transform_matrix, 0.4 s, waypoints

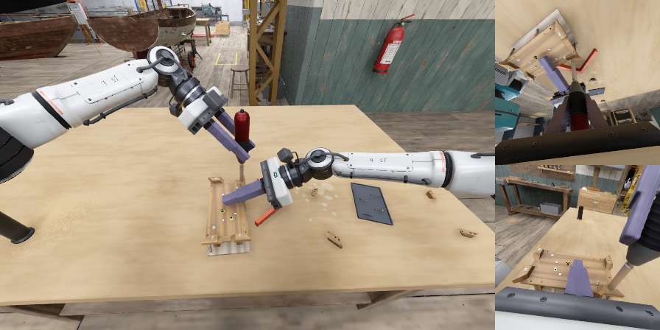R 445 42 847, -4 89 -46, 100 5 1, 0. L 511 -12 968, -25 -68 -69, 94 -34 -1, 36. Base. Camera 151 -3 1252, 73 -2 -68, -3 -100 0
right matrix: -0.031 0.999 -0.043 0.445 0.458 0.052 0.887 0.042 0.888 0.007 -0.459 0.847; gripper: 0.000
left matrix: 0.230 0.941 -0.248 0.511 0.655 -0.338 -0.675 -0.012 -0.719 -0.007 -0.695 0.968; gripper: 0.036
base: 0.000 0.000 0.000

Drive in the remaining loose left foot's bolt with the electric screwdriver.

right matrix: -0.027 0.999 -0.046 0.445 0.469 0.053 0.881 0.041 0.883 0.002 -0.470 0.841
left matrix: 0.233 0.941 -0.246 0.512 0.658 -0.339 -0.672 -0.012 -0.716 -0.006 -0.698 0.960; gripper: 0.001
